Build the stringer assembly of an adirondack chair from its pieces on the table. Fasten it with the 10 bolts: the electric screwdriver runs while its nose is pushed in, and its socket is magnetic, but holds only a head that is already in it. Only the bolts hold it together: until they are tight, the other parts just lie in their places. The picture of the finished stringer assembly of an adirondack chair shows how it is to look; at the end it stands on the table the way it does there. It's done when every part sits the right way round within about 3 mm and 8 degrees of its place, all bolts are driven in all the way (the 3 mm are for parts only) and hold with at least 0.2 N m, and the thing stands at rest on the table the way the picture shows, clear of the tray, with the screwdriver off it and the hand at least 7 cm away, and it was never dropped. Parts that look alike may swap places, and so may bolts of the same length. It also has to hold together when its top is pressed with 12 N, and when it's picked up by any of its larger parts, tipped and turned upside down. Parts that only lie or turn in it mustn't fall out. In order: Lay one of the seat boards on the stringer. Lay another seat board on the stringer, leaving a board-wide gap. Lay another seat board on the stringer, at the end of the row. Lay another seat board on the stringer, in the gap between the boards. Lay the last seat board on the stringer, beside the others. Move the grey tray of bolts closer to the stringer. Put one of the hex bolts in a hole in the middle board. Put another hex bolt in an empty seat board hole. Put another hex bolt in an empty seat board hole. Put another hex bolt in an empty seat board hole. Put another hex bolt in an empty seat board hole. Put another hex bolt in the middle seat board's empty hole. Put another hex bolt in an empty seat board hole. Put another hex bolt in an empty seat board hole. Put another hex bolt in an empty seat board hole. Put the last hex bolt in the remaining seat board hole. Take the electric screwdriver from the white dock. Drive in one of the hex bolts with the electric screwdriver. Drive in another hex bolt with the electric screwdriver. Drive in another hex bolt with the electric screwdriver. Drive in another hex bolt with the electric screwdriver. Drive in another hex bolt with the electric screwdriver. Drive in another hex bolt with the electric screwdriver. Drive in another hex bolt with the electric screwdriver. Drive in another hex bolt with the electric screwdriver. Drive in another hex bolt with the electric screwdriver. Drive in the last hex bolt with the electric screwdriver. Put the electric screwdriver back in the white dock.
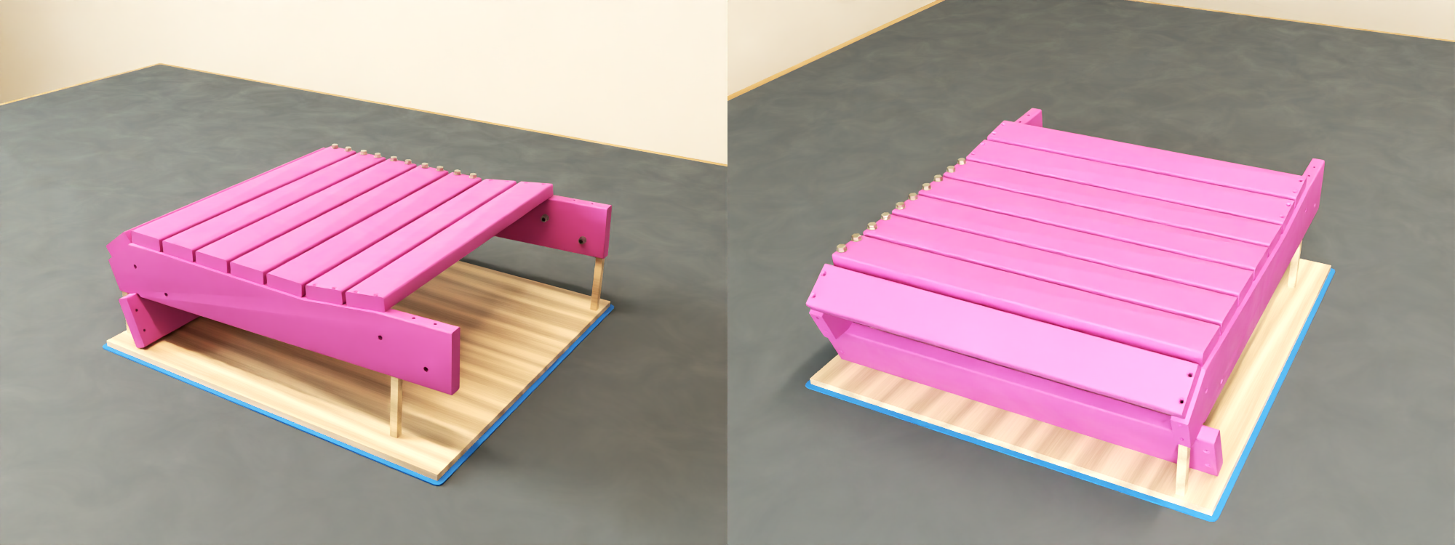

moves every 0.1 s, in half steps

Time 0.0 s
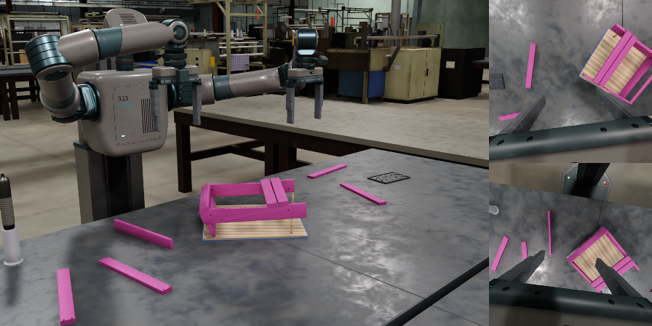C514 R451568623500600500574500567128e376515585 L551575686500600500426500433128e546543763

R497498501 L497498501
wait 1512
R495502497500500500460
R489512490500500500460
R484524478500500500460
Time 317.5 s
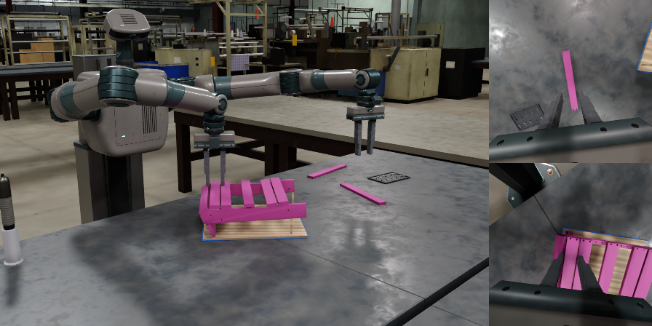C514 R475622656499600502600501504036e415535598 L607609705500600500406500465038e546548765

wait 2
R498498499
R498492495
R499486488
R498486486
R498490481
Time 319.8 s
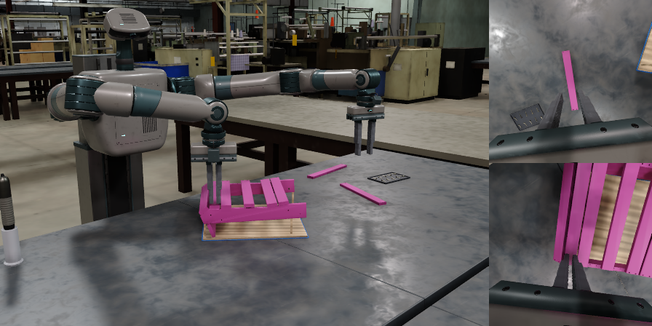C514 R478622610499600502600500504008e397539586 L607609705500600500406500465038e546548765

R497508501
R497506501
hold
hold
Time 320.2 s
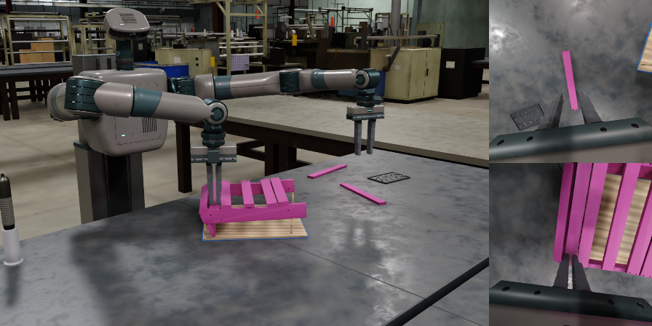C514 R478622610500600502600500504008e397540585 L607609705500600500406500465038e546548765

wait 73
R497504501
R496496503
R498490504
R505482503
R519476503
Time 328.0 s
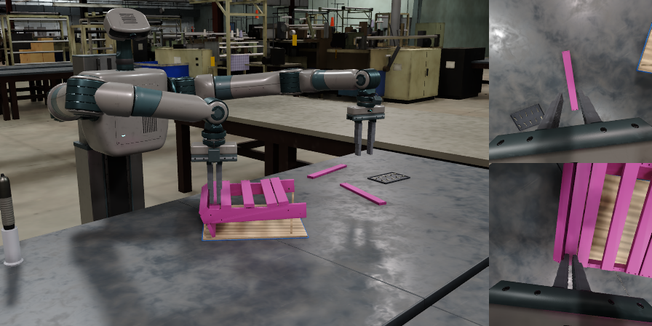C514 R478621610499600502600501504008e397539586 L607609705500600500406500465038e546548765

R538476504
R560482506
R580490505
R594498505
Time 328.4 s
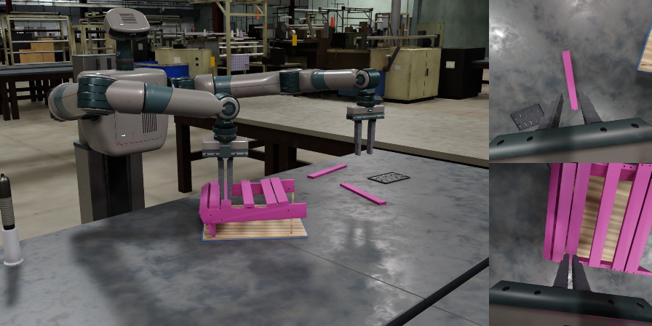C514 R488618610499600502600501504008e404539589 L607609705500600500406500465038e546548765

R595504503
R586508503
R563512503
R542514501
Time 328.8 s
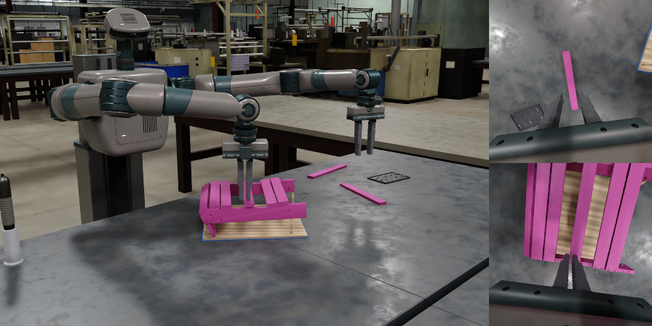C514 R500620611499600503600501504008e416542597 L607609705500600500406500465038e546548765

R521512502
R509510500
R500508500
hold
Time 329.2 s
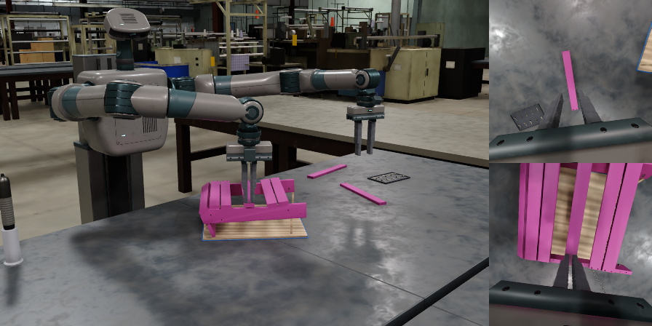C514 R503621611499600502600501504008e418544599 L607609705500600500406500465038e546548765

hold
hold
R497504501
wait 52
R496502500
R496502498
R496502496
